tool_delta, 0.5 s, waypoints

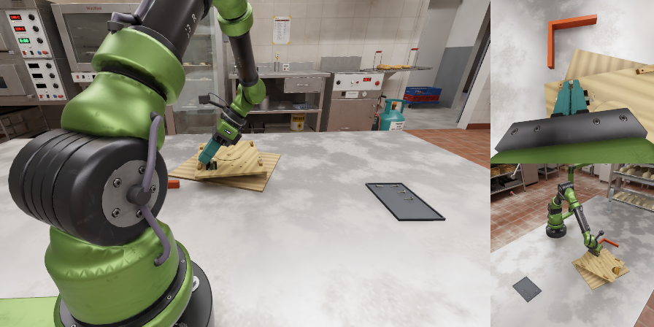R -116 254 581, -60 79 -9, -13 1 99, 6. Camera 314, -1 43 90, 100 1 0

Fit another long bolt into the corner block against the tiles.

R498500503500500500505
